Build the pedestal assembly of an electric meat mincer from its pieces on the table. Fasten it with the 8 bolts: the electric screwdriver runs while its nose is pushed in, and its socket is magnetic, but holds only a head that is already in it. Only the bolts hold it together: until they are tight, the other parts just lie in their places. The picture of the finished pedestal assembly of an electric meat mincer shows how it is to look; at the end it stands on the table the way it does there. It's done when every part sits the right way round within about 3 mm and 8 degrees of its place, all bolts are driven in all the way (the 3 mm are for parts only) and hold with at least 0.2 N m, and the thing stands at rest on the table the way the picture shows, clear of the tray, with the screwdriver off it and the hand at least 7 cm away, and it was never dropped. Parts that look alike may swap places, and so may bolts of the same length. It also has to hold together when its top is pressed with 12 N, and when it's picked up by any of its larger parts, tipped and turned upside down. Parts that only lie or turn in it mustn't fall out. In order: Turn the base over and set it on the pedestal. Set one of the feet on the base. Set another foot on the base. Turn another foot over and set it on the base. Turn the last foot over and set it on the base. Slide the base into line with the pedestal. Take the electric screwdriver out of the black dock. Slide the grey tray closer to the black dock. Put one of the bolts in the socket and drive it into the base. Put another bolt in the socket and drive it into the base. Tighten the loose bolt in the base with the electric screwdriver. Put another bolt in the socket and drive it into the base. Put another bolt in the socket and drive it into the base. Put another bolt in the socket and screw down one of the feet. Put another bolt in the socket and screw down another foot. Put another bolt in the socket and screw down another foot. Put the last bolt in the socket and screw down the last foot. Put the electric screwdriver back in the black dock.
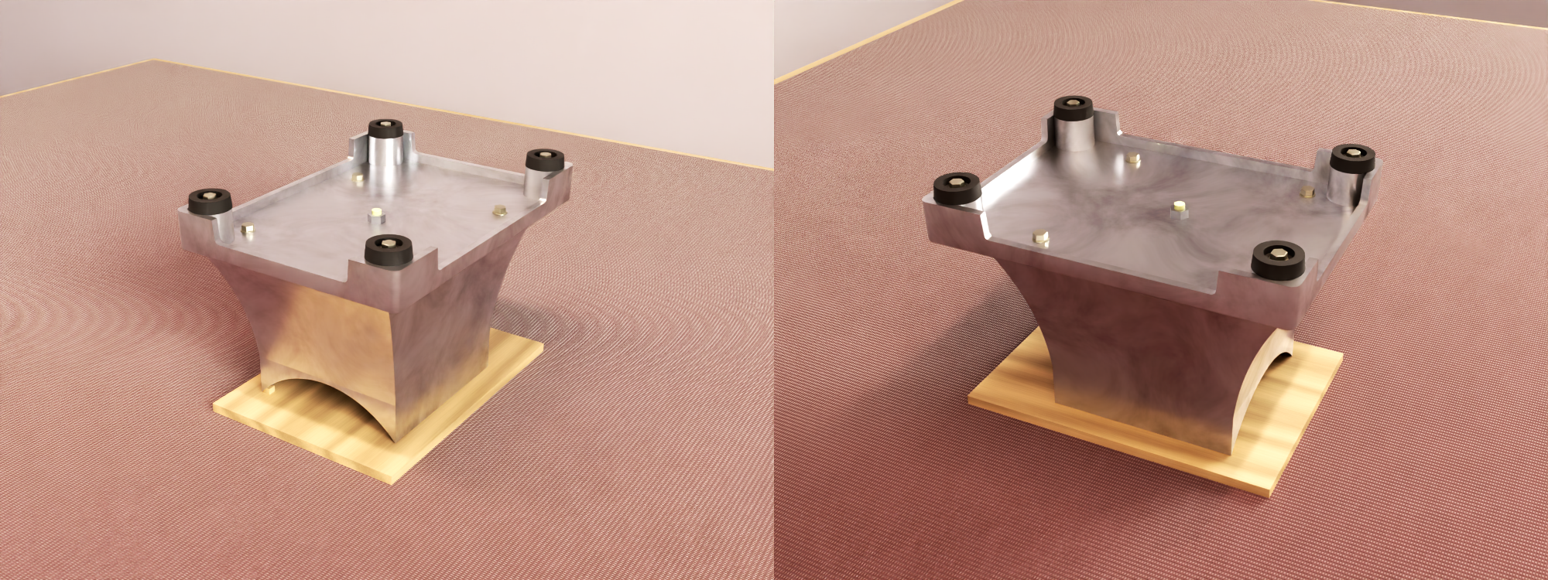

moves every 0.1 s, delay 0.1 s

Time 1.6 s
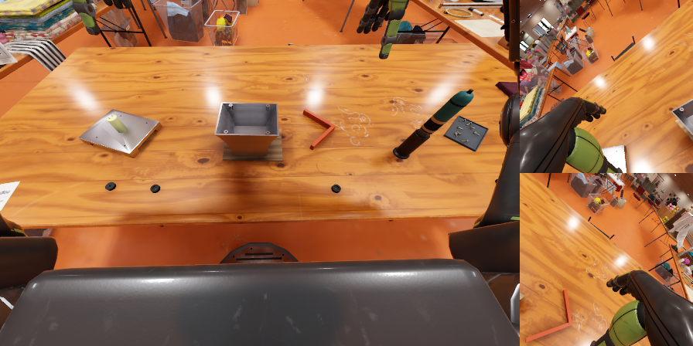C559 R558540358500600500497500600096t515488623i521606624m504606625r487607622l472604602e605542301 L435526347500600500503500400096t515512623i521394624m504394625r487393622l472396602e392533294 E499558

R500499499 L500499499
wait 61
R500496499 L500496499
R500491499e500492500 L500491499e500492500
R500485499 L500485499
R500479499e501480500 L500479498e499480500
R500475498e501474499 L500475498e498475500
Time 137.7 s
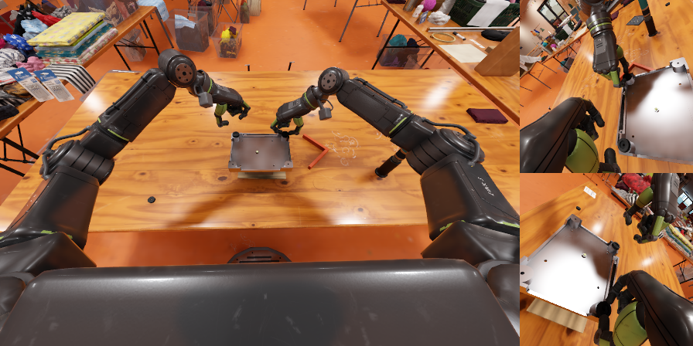C559 R522616364500600499401500514009t518530606i518564607m506545563r490543556l478542551e593572305 L477601362501600500415501448021t517479606i517427607m507456574r490459565l479461560e405576300 E499558

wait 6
Rt500503499i500497499
Rt500501500i500499500
Rt500498500i500502500
Rt500496500i500504500
Rt500496500i500504500
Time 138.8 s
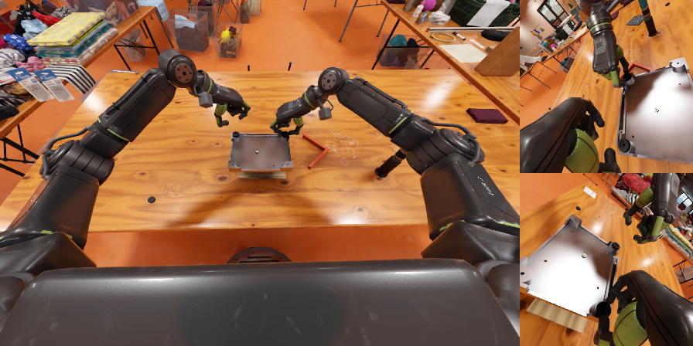C559 R522616364500600500401500514011t518529606i518565607m506545563r490543556l478542551e593572305 L477601362501600500415501448021t517479606i517427607m507456574r490459565l479461560e405576300 E499558

Rt500497500m500499503r500498502l500499501
Ri499501500m500499507r500499504l501497503
Rm500498507r500497505l501498505
Rt499496500i499504500m500500506r500499506l500499503
Rm500500505l500500502
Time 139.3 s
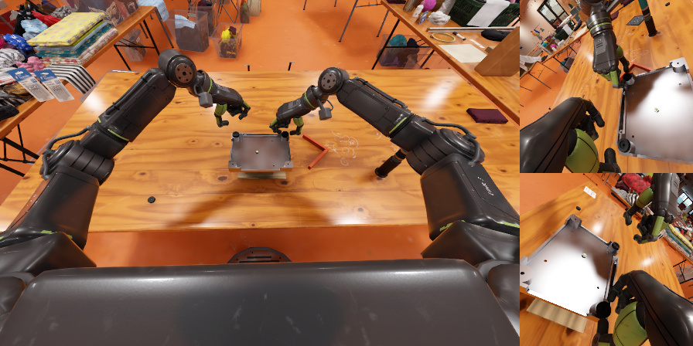C559 R522616364500600500401500514016t518525606i517569607m506543570r490540561l479539555e593572305 L477601362501600500415501448021t517479606i517427607m507456574r490459565l479461560e405576300 E499558

Rr500501503l500500502
Rr500500502
Rr500500502l501500502
hold
Rl500500502
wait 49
L499499499
R499494498 L494502497500502501500
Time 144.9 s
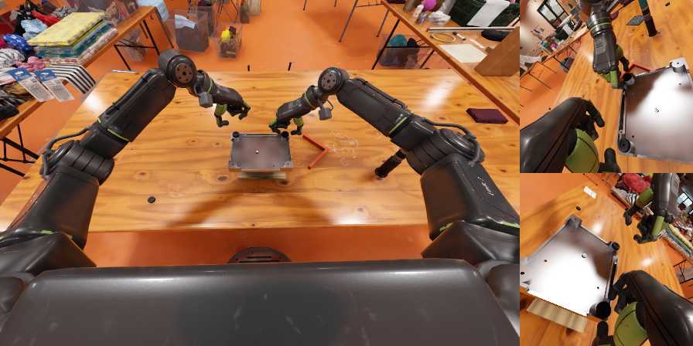C559 R522616364500600500401500514021t517521606i517572607m506543574r490541566l478539560e593572305 L477601362501600500415501448021t517479606i517427607m507456574r490459565l479461560e405576300 E499558

R499489498e500493501 L488506495499504502500
R499483499 L480512493499507503500
R499479500 L472517491499509504500
R500477499 L466522490498511505500
R501474499 L463523489497512505500
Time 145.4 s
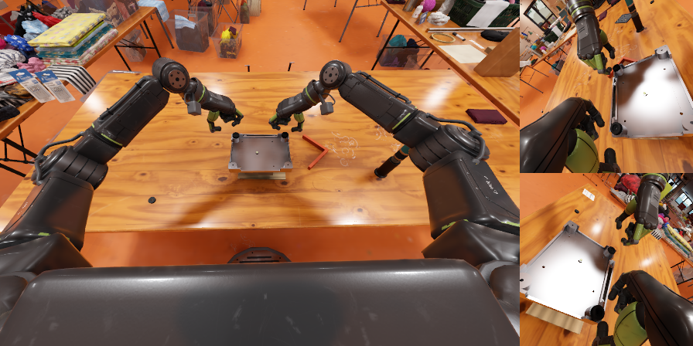C559 R521611364500600500401500514021t517521606i517572607m506543574r490541566l478539560e593569306 L469607360496600499410496456021t517479606i517427607m507456574r490459565l479461560e400577297 E499558

R501478499 L461524486497513505500
R500485498 L461524483498514504500
R500493498 L462523482498515503500
R501497499 L461521481497515503500
L461518479498515502500
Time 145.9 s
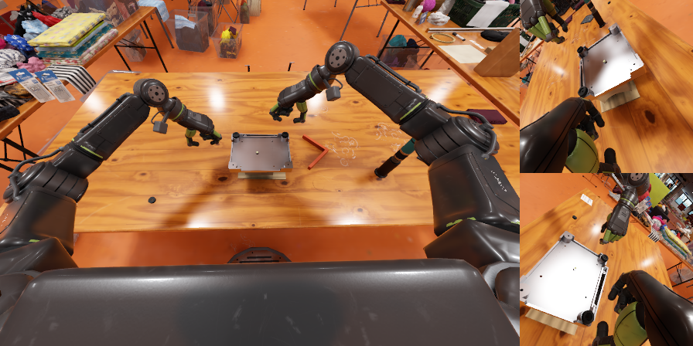C559 R521601363500600500401500514021t517521606i517572607m506543574r490541566l478539560e593565307 L448621352488599497403487481021t517479606i517427607m507456574r490459565l479461560e392579288 E499558

L462516478498515501500
L463515476498515500500
L463514475498516498500
L463514473498517497500
L463514471498517496500e486495481
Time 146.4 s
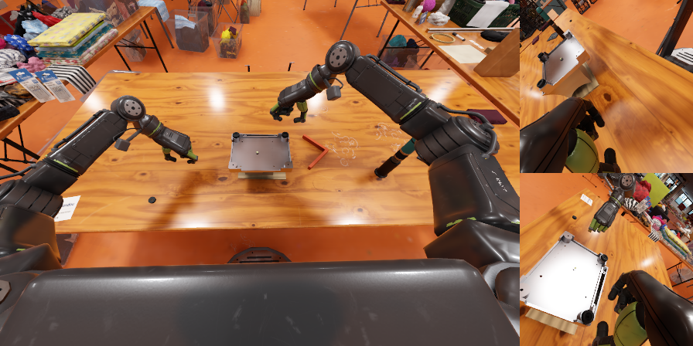C559 R522601364500600500401500514021t517521606i517572607m506543574r490541566l478539560e593565307 L427630340486599497401487510021t517479606i517427607m507456574r490459565l479461560e384579278 E499558

L463512469499516495500
L463509468500516494500
L468506471500515494500
L474504476500512495500
L482502483500509496500
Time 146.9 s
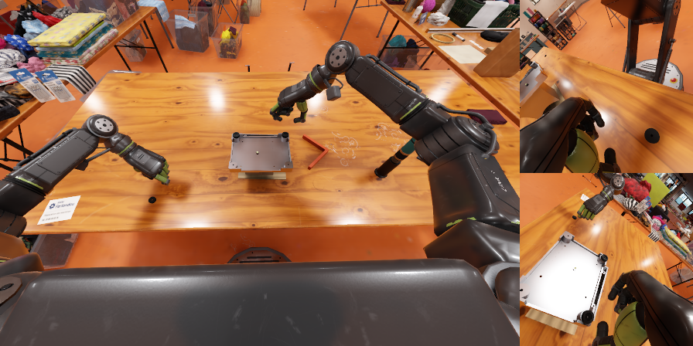C559 R522601364500600500401500514021t517521606i517572607m506543574r490541566l478539560e594565307 L407637324496600499408496539021t517479606i517427607m507456574r490459565l479461560e376576266 E499558

L490501489500506497500
L496500494
hold
hold
hold
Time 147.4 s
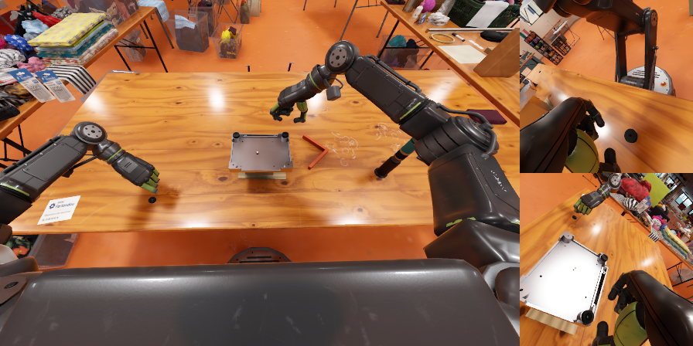C559 R522601364500600500401500514021t517521606i517572607m506543574r490541566l478539560e594565307 L402638319500600499412501548021t517479606i517427607m507456574r490459565l479461560e374575262 E499558

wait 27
L501501498
L500506496
L498513492
L497519488501500500500
L497521487
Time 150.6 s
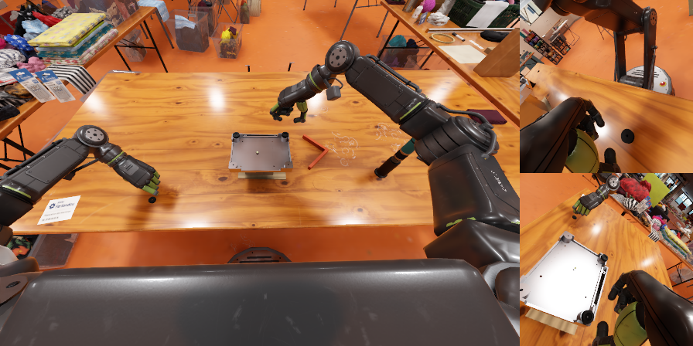C559 R522601364500600500401500514021t517521606i517572607m506543574r490541566l478539560e593565307 L401641318500600499412501548021t517479606i517427607m507456574r490459565l479461560e374576261 E499558

L499518490
L501514494
L502511497
L501508499
hold
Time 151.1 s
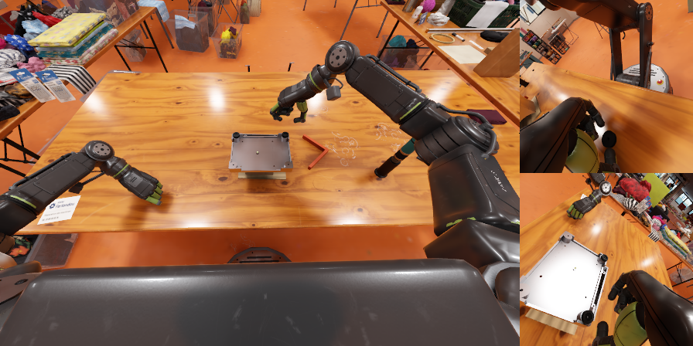C559 R522601364500600500401500514021t517521606i517572607m506543574r490541566l478539560e594565307 L401651314501600500412500548021t517479606i517427607m507456574r490459565l479461560e374578259 E499558

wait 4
Li500500501
hold
hold
L501500499
hold
Lt500496500i500504500
Lt500498500i500502500
Lt500496500i501504499m500500498r500500498l500500498
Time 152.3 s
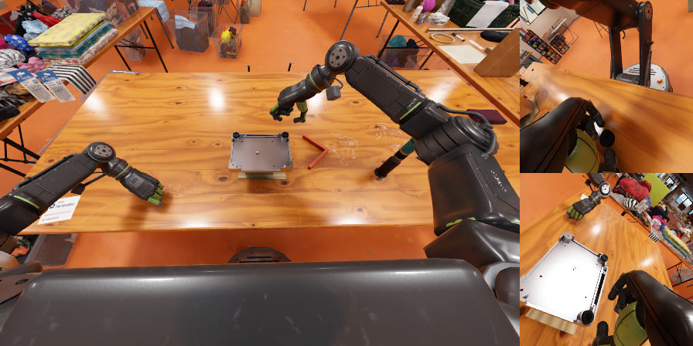C559 R522601364500600500401500514021t517521606i517572607m506543574r490541566l478539560e593565307 L400652314501600500412500548021t517479606i517428608m507456574r490459565l479461560e374579259 E499558

Lt500495499i501506498m500500497r500500497l500500497
Lm500500497r500500497
Lt500495499i500504499m500500497r500500497l501500497
Li500503499m500500497r500500497
Lt501496499i501504499m500500497r500500497l500500498
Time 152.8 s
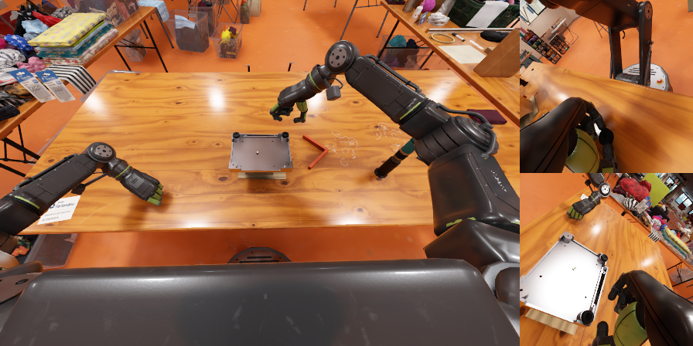C559 R522601364500600500401500514021t517521606i517572607m506543574r490541566l478539560e594565307 L401652313500600500412500548011t517472605i518435606m507456570r490459562l479461556e375579259 E499558

R501499499 L501499499t501496499m500500497r500500497l500500498
Lt501495499i501505500m500500497l500500498
L501500499i500505499m500500497r500499498l500499498
Lt500495499i500506499m500500497
Lm500499498r499499498l500499499
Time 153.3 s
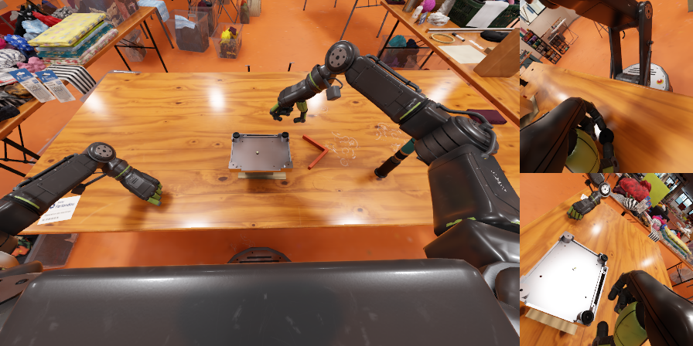C559 R522601364500600500401500514021t517521606i517572607m506543574r490541566l478539560e593565307 L401652314500600500412500548010t517471606i518435607m507456565r490459558l479461553e375579259 E499558

Lt501494498m500499498r499499499l500499499
hold
Lr500499499l500499499
Lr500499499
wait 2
Le508520495
hold
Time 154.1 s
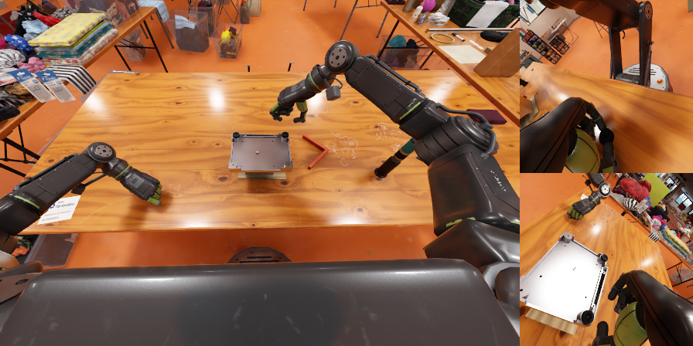C559 R522601364500600500401500514021t517521606i517572607m506543574r490541566l478539560e593565307 L401652314501600500412500548010t517471606i518436607m507455562r490457556l479458551e374579259 E499558

L500500499500500501500t500495498
hold
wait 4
Li501506497
hold
hold
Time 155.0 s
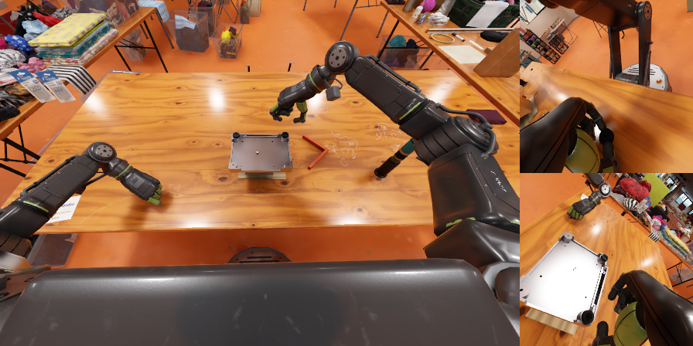C559 R522602364500600500401500514021t517521606i517572607m506543574r490541566l478539560e593565307 L400652314500600500412500548010t518470606i518436607m507455562r490457556l479458551e376584258 E499558

Li501506498
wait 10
R501499499500501501500 L501498499
R504499501498505501500 L500493499
R507500503496510502500 L500486500
R510502505495513503500 L501478500
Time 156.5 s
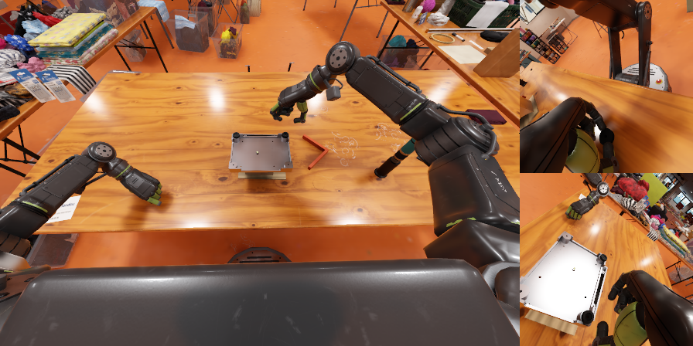C559 R522602364499600498401500517021t517521606i517572607m506543574r490541566l478539560e594566307 L400651313500600500412500548010t518470606i518436607m507455562r490457556l479458551e376583258 E499558

R512503505494515503500 L503472498
R512502505493517504500 L510467498499497501500
R512502505493517504500 L519466499498494501500t499495498
R512502505493516503500e508498495 L531470500498491502500
R512502504493516503500 L540476501497488504500
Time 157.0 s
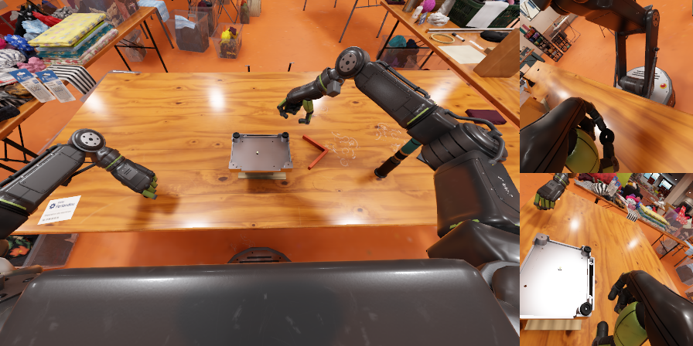C559 R527603367491599487410498544021t517521606i517572607m506543574r490541566l478539560e598567304 L404637313499600499410499544010t517470606i518436607m507455562r490457556l479458551e373578256 E499558

R512502505493517504500 L544478500496487504500
R512502505494517504500 L545478499496487503500t501495498
R512502505494516504500 L546478499497486503500
R511502503493516504500 L545477499497485502500
R510502503493516505500 L544477501497485500500
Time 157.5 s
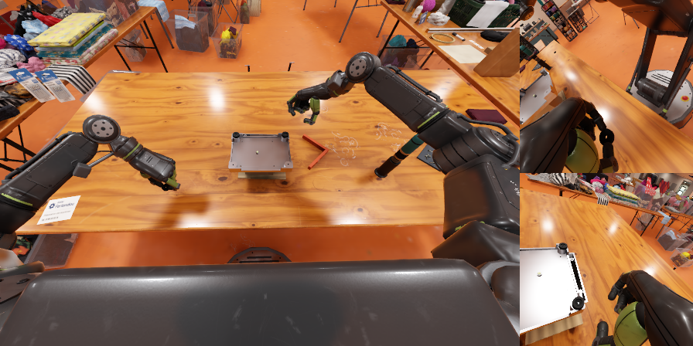C559 R532604369481596480427500568021t517521606i517572607m506543574r490541566l478539560e602567301 L425625314493599492403495525010t517470606i518436607m507455562r490457556l479458551e375579260 E499558

R511502503493516505500 L544479503497484499500t500494498i501507497e510505518
R511502502493516506500 L546480505498484498500
R511502500494515507500 L546481507498483497500
R511501499494515508500 L545482506499483496500
R509501499494515508500 L544482505499483495500
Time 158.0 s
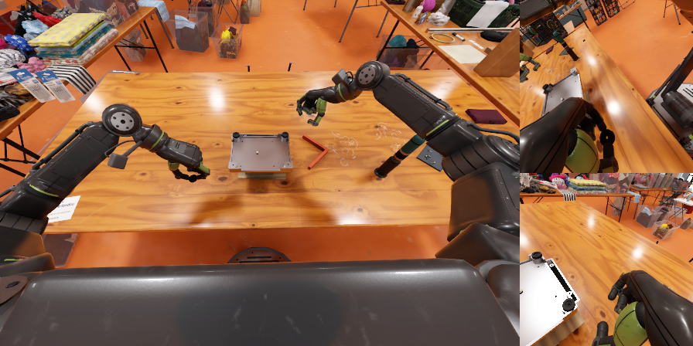C559 R537606371465590475450504586021t517521606i517572607m506543574r490541566l478539560e606568297 L449614316496599486400496496010t517471607i518436607m507455562r490457556l479458551e381583270 E499558

R508501498494514509500 L543483504499482494500
R508501497494514510500 L541484503499483492500
R508501496494514510500 L537485502499484491500
R507500495494513510500 L534487503498484490500
R506499494494513511500e510500487 L532488504498485489500t501493497
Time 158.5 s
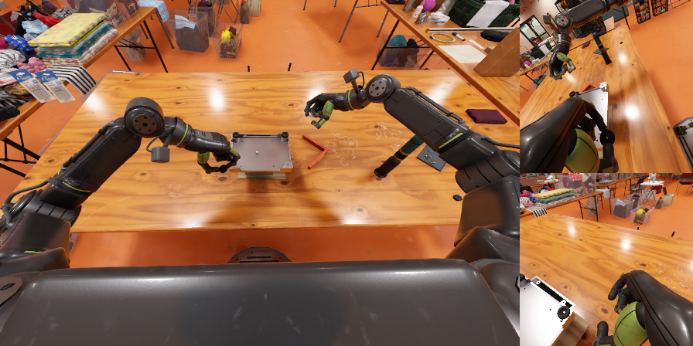C559 R542607371442578478477509597021t517521606i517572607m506543574r490541566l478539560e611571290 L475605319514598485408507462010t517471607i518436607m507455562r490457556l479458551e389588278 E499558

R504499494494513512500 L531489505498486488500i501506498
R504499493494512512500 L529489505498486488500
R503500491494511513500 L529489504498486487500
R502499490494510513500 L529490503498487486500
R502498489493510513500 L527492504498488486500
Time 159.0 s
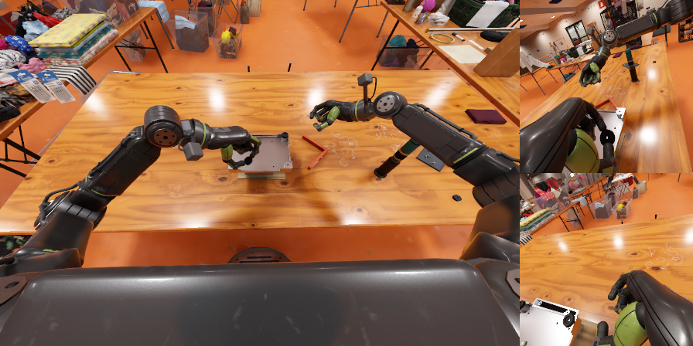C559 R543607368424563485495517598021t517521606i517572607m506543574r490541566l478539560e617572282 L491600322536592487423522440010t517471607i518436607m507455562r490457556l479458551e396595280 E499558

R500497488492509514500 L525492505497489486500
R498498487492508515500 L524492506497490485500
R498498486493507515500 L522494506497491484500
R498497485493506515500 L520495506497491484500
R496496484492505516500 L519494507496491484500
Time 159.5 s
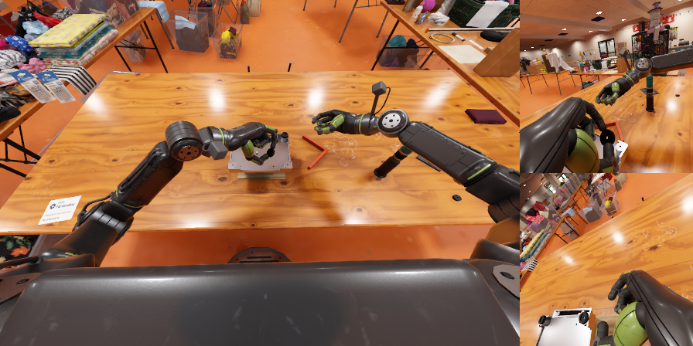C559 R543605363408539493506531595021t517521606i517572607m506543574r490541566l478539560e621574274 L507595325562578492445536425010t517471607i518437607m507455562r490457556l479458551e407606278 E499558

R494496483491504516500 L519494507496492484500
R493496482490503515500 L519495506497492484500
R492495481490502515500 L518496505497492485500
R491495480489501514500 L514497504497494488500
R490495479488500514500 L510497502498496491500
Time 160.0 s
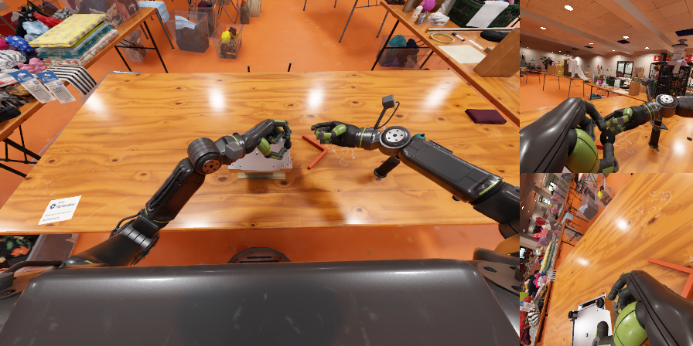C559 R540602353400507497501549587021t517521606i517572607m506543574r490541566l478539560e623576266 L519591330584554500472543415010t517471607i518437607m507455562r490457556l479458551e421617270 E499558

R489494479488498514500 L504498501
R488494478488497513500
R488494478488497513500
R489494477487497513500
R489494477487496512500e500509489
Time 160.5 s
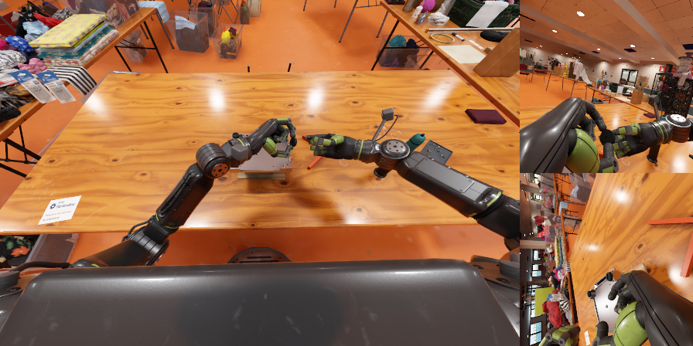C559 R535599343401484496486565575021t517521606i517572607m506543574r490541566l478539560e624578261 L522590331588547502478544413010t517471607i518437607m507455562r490457556l479458551e425620268 E499558

R488495476488496512500
R488495477488496512500e497513488
R489494479488496512500 L499498499
R490495483491497510500e496512490
R493496488494498507500
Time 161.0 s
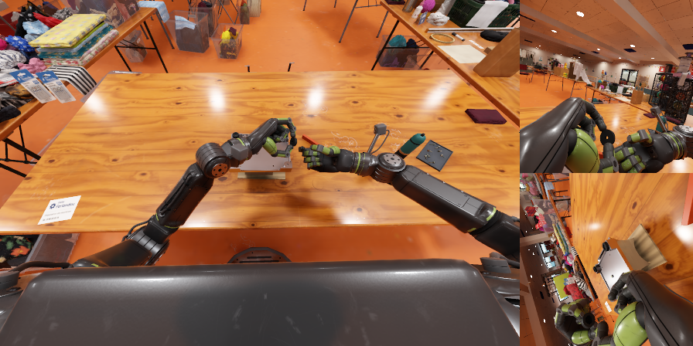C559 R530596331408461496466575556021t517521606i517572607m506543574r490541566l478539560e624583255 L522590331588547502478544413010t517471607i518437607m507455562r490457556l479458551e425620268 E499558

R496498493
hold
hold
R499499500
hold
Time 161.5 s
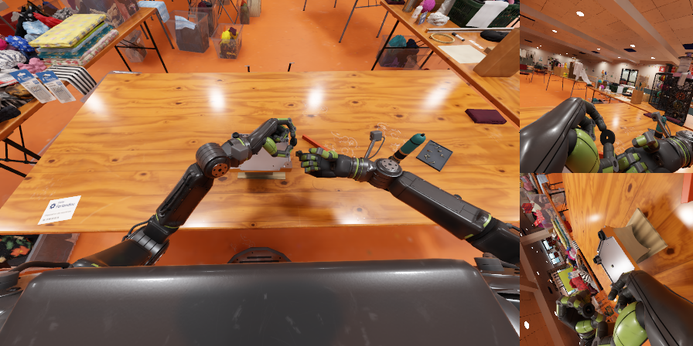C559 R528594327412453498458576549021t517521606i517572607m506543574r490541566l478539560e623585253 L522590331588547502478544413010t517471607i518437607m507455562r490457556l479458551e425620268 E499558

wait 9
Li501505498
Lt501493496
hold
hold
Li501506498
hold
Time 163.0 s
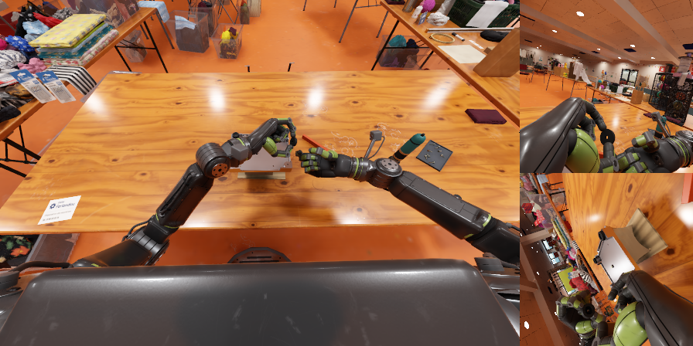C559 R528594327412453497458576549021t517521606i517572607m506543574r490541566l478539560e623585254 L522590331588547502478544413010t517471607i518436607m507455562r490457556l479458551e425620268 E499558

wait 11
Lt500494497
hold
hold
hold
hold
hold
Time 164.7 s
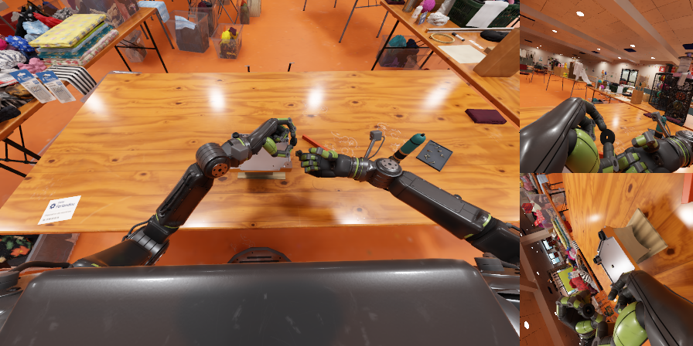C559 R528594327412453498458576549021t517521606i517572607m506543574r490541566l478539560e623585254 L522590331588547502478544413010t517470607i518436607m507455562r490457556l479458551e425620268 E499558

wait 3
R499498499
R495495502e497505502
R491491505e495509505
R488488506
R487487505 Li501506497
R488489503
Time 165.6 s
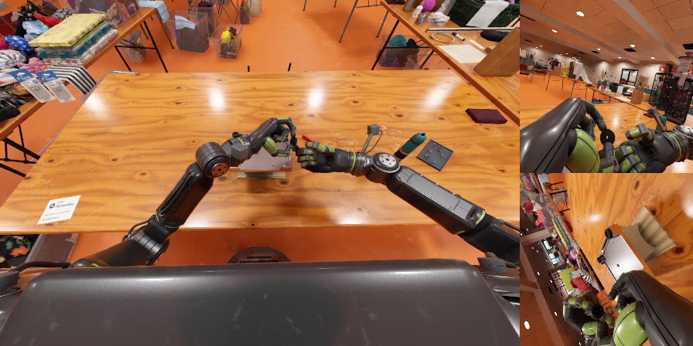C559 R525590330412453497458576549021t517521606i517572607m506543574r490541566l478539560e621587256 L522590331588547502478544413010t517470607i518436607m507455562r490457556l479458551e425620268 E499558

R490492501
R492494499
R493495499
R494497499
R497498498
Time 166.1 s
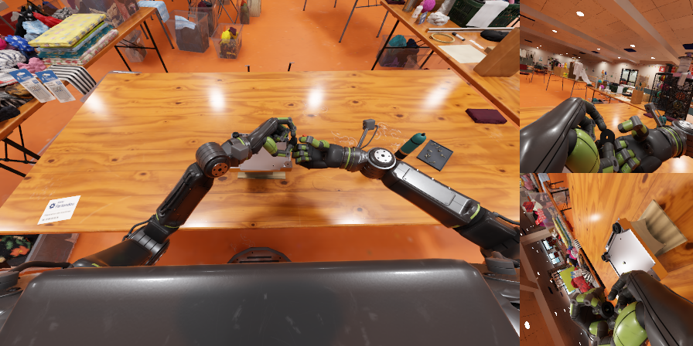C559 R520587330412453498458576549021t517521606i517572607m506543574r490541566l478539560e621587259 L522590331588547502478544413010t517471607i518436607m507455562r490457556l479458551e425620268 E499558

hold
Rt500504500i500496500
Rt500502500i500498500
Rt500505499i500496499m500500498r500500498l501501498
Rt501506498i501495498m500500497r500500497
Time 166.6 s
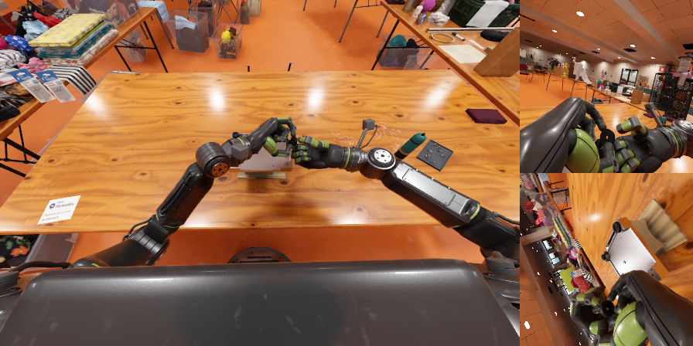C559 R520587330412453498458576549018t517524607i517570607m506543574r490541566l478539560e621587260 L522590331588547502478544413010t517471607i518436607m507455562r490457556l479458551e425620268 E499558

Ri501495498m500500497r500500497l501500497
Rt501504499i501496499m500500497r500500497l500500498
Rt500501500m500500497r500500497l500500498
R499498499t500501500i500497499m500500497r500500497l500500498
Rt500501500i500496499m500500497r500500497l500501498
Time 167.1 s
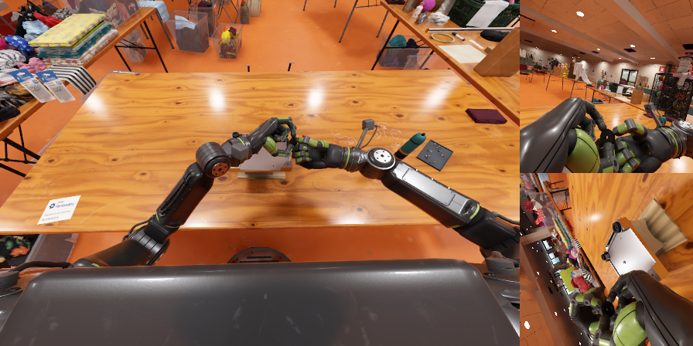C559 R520587330412453497458576549010t518530605i518566607m506543569r490541561l479540556e621587260 L522590331588547502478544413010t517471607i518436607m507455562r490457556l479458551e425620268 E499558

Rt500503500i501494499m500500497l500501498
Rt500504500m500500497r500501497l500501498
Rt500504499i501493498m500500497l500501498
Rm500501498l500501498
Rr500501499
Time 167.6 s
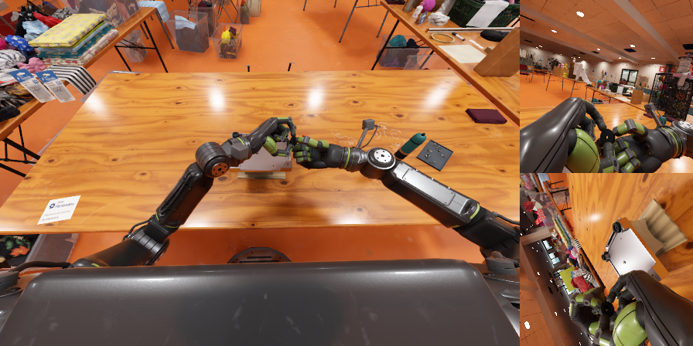C559 R520587330412453498458576549009t518531606i518566608m506543564r490541557l478541552e621587260 L522589331588547502478544413010t517471607i518436607m507455562r490457556l479458551e425620268 E499558

Rm500502499
Rr499501499
Rr499501499
Lt500495498i501505498
Lt500498499i500502499
L500500498t500501500i500499500
Lt500503500i500497500
Lt499505501i499496500
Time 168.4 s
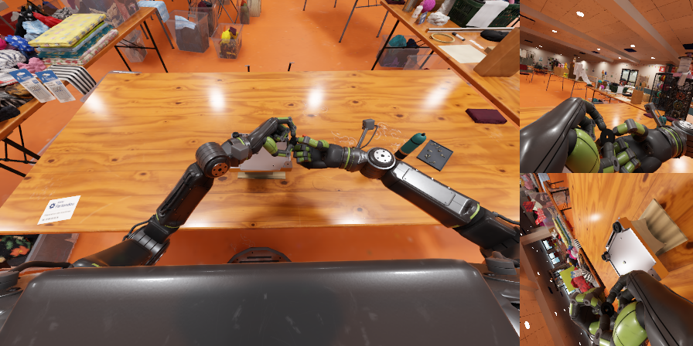C559 R520587330412453497458576549010t517530606i517566608m506545563r490543556l478542551e621587260 L522590331588547502478544413010t518471606i518436607m507455562r490457556l479458551e425620268 E499558

Rt501505498 Lt499504500
L499499499m500500501r500500501l500500501
Lm500501505r500501504l500501503
Lt500503500i500496501m500501506l501503504
Lm500500506r500502506l500502505
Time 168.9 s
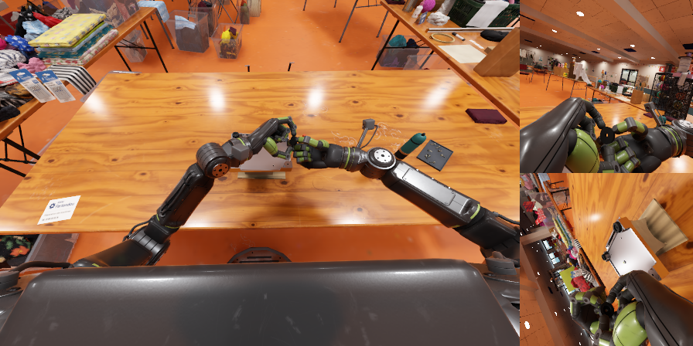C559 R520587330412453497458576549010t518530606i518565607m506545563r490543556l478542551e621587260 L523590331588547502478544413017t517476606i517432607m507456564r490458557l478459552e426620268 E499558

Lm500500506r500500504
Lm500500505r500500503l500501502
Lr500500502l501500502
Lr500501503
Lm500500501r500500502
Lr500500502l500500501
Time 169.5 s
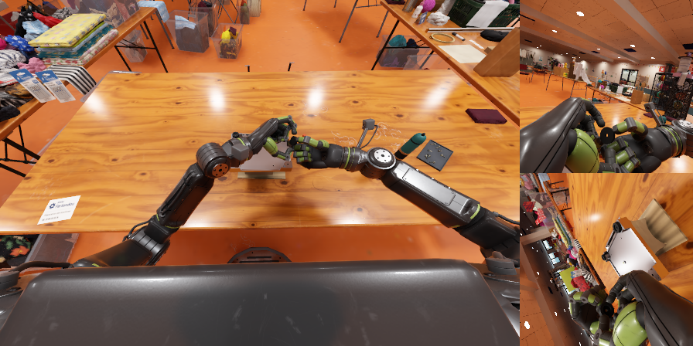C559 R520587330412453498458576549010t518530606i518565607m506545563r490543556l478542551e621587260 L523590331588547502478544413021t517478607i517428608m507456574r490459565l479461558e426620268 E499558

Ll500500501
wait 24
Rt500506498
R503501499 L495497499
R509504499 L489493499
R514507499502498499500 L483490499501500500500
R515508500505496497500 L479488499502501502500
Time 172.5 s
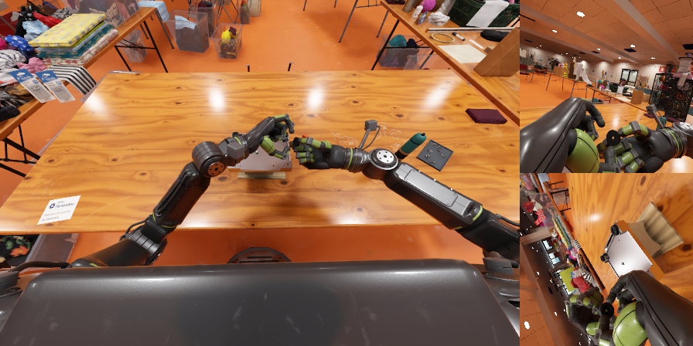C559 R523588330412453497458576549010t517530606i518565607m506545563r490543556l478542551e621587258 L520588331588547502478544413021t517478607i517428608m507456574r490459566l479461559e424619268 E499558

R510506502509495495500 L475483502503502506500
R504503503512493493500 L471478506505503511500
R499502504514492492500 L467477508507504514500
R498501503514491492500 L464478508507504515500
R498500502514491492500 L462479507507505516500
